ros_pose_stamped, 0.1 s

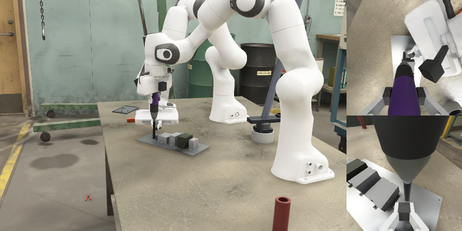R 478 -102 817, 25 87 -42, 96 -29 -3, 0. L 489 -73 955, 1 -1 -100, -75 -66 0, 37. Camera 793 1524 1346, -23 -93 -27, -97 23 1
right_pose: {position: {x: 0.4779, y: -0.1016, z: 0.8173}, orientation: {x: -0.681, y: -0.498, z: -0.424, w: 0.330}}
right_gripper: {position: 0.0000}
left_pose: {position: {x: 0.4892, y: -0.0729, z: 0.9554}, orientation: {x: 0.912, y: -0.411, z: 0.006, w: 0.003}}
left_gripper: {position: 0.0369}

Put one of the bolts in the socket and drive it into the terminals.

right_pose: {position: {x: 0.4779, y: -0.1016, z: 0.8138}, orientation: {x: -0.681, y: -0.498, z: -0.424, w: 0.330}}
right_gripper: {position: 0.0002}
left_pose: {position: {x: 0.4885, y: -0.0718, z: 0.9509}, orientation: {x: 0.911, y: -0.411, z: 0.001, w: 0.001}}
left_gripper: {position: 0.0000}
